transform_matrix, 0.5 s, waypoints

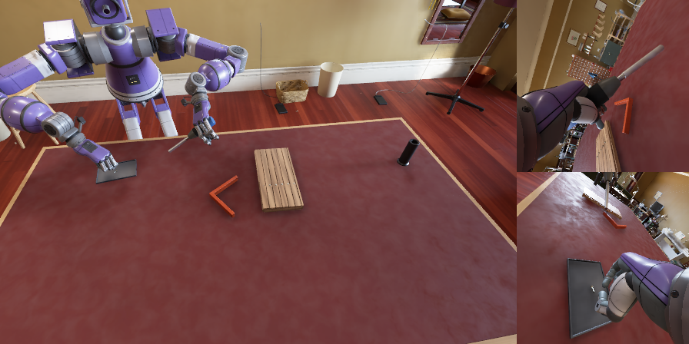R 473 -175 33, 0 0 -100, 67 74 0, 2, tips 17 34 107, 18 59 108, 6 43 74, -10 40 66. L 583 225 143, 50 31 -81, -81 50 -31, 0, tips 19 -68 114, 22 -74 125, 5 -42 121, -13 -61 121. Base. Camera 1361 67 789, -62 28 -73, 40 92 2
right matrix: -0.739 0.673 -0.001 0.473 0.673 0.739 -0.005 -0.175 -0.002 -0.004 -1.000 0.033; gripper: 0.002; thumb: 0.017 0.034 0.107; index: 0.018 0.059 0.108; middle: 0.006 0.043 0.074; ring: -0.010 0.040 0.066
left matrix: -0.304 -0.810 0.501 0.583 -0.809 0.497 0.314 0.225 -0.503 -0.310 -0.807 0.143; gripper: 0.000; thumb: 0.019 -0.068 0.114; index: 0.022 -0.074 0.125; middle: 0.005 -0.042 0.121; ring: -0.013 -0.061 0.121
base: 0.000 0.000 0.000

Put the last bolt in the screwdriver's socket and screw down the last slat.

right matrix: -0.443 0.896 -0.003 0.471 0.896 0.443 -0.003 -0.182 -0.002 -0.004 -1.000 0.032; thumb: 0.018 0.035 0.106; ring: -0.010 0.040 0.065
left matrix: -0.304 -0.811 0.500 0.583 -0.811 0.496 0.311 0.225 -0.500 -0.311 -0.809 0.144; thumb: 0.021 -0.088 0.099; index: 0.021 -0.063 0.123; middle: 0.005 -0.036 0.118
